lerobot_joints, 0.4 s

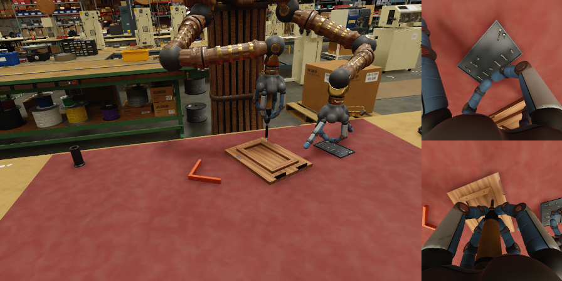R joints 32 71 -91 111 74 -98 33, 579 -43 175, -4 -3 -100, 70 71 -5, 25, tips 0 -23 178, 22 0 178, 0 22 178, -22 0 179. L joints 49 68 -101 98 66 -82 -108, 661 220 44, -1 -1 -100, 94 33 -1, 5, tips 0 12 163, 146 0 158, 0 -12 163, -145 0 158. Torso joints 360. Base. Camera 1594 -454 589, -89 13 -44, 17 98 -5
{"right_j1.pos": 32.2, "right_j2.pos": 70.6, "right_j3.pos": -90.7, "right_j4.pos": 110.6, "right_j5.pos": 73.5, "right_j6.pos": -98.0, "right_j7.pos": 32.5, "right_grip.pos": 13, "right_thumb_x.pos": 0.0, "right_thumb_y.pos": -22.6, "right_thumb_z.pos": 178.3, "right_index_x.pos": 22.5, "right_index_y.pos": -0.3, "right_index_z.pos": 178.0, "right_middle_x.pos": 0.0, "right_middle_y.pos": 21.8, "right_middle_z.pos": 178.1, "right_ring_x.pos": -21.7, "right_ring_y.pos": -0.1, "right_ring_z.pos": 179.2, "left_j1.pos": 48.9, "left_j2.pos": 67.5, "left_j3.pos": -101.4, "left_j4.pos": 97.9, "left_j5.pos": 66.1, "left_j6.pos": -82.3, "left_j7.pos": -108.0, "left_grip.pos": 3, "left_thumb_x.pos": 0.0, "left_thumb_y.pos": 12.5, "left_thumb_z.pos": 162.6, "left_index_x.pos": 145.9, "left_index_y.pos": 0.2, "left_index_z.pos": 157.6, "left_middle_x.pos": 0.2, "left_middle_y.pos": -12.4, "left_middle_z.pos": 163.0, "left_ring_x.pos": -145.5, "left_ring_y.pos": 0.3, "left_ring_z.pos": 158.1, "t1.pos": 360.5, "forward.pos": 0.0, "left.pos": 0.0, "turn_left.pos": 0.0}

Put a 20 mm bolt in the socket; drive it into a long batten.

{"right_j1.pos": 32.6, "right_j2.pos": 70.1, "right_j3.pos": -91.3, "right_j4.pos": 110.3, "right_j5.pos": 72.8, "right_j6.pos": -97.5, "right_j7.pos": 31.9, "right_grip.pos": 5, "right_thumb_x.pos": -4.0, "right_thumb_y.pos": 5.4, "right_thumb_z.pos": 160.3, "right_index_x.pos": -10.5, "right_index_y.pos": -1.4, "right_index_z.pos": 155.0, "right_middle_x.pos": -1.9, "right_middle_y.pos": -11.3, "right_middle_z.pos": 157.0, "right_ring_x.pos": 18.4, "right_ring_y.pos": -2.1, "right_ring_z.pos": 150.2, "left_j1.pos": 48.9, "left_j2.pos": 67.5, "left_j3.pos": -101.5, "left_j4.pos": 97.9, "left_j5.pos": 66.1, "left_j6.pos": -82.3, "left_j7.pos": -108.0, "left_grip.pos": 3, "left_thumb_x.pos": 0.0, "left_thumb_y.pos": 13.1, "left_thumb_z.pos": 162.4, "left_index_x.pos": 146.4, "left_index_y.pos": 0.2, "left_index_z.pos": 157.0, "left_middle_x.pos": 0.2, "left_middle_y.pos": -12.8, "left_middle_z.pos": 162.4, "left_ring_x.pos": -145.9, "left_ring_y.pos": 0.3, "left_ring_z.pos": 158.0, "t1.pos": 360.6, "forward.pos": -0.1, "left.pos": 0.1, "turn_left.pos": 0.0}
